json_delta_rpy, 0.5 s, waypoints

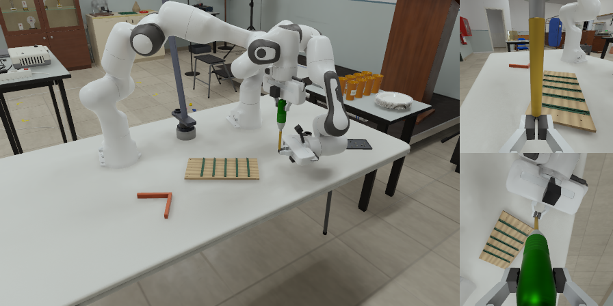R 538 153 314, 0 0 -100, 100 0 0, 36. L 542 166 113, -34 -94 0, -94 34 1, 3. Camera 1429 -676 786, -73 48 -49, 55 83 0

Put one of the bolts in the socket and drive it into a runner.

{"right": {"position": {"x": -0.4, "y": 1.0, "z": 4.6}, "rotation": {"roll": -0.3, "pitch": 0.0, "yaw": -0.6}, "grip": 0.00}, "left": {"position": {"x": 0.6, "y": 0.3, "z": 1.7}, "rotation": {"roll": -0.2, "pitch": -0.1, "yaw": -0.2}, "grip": 0.06}}
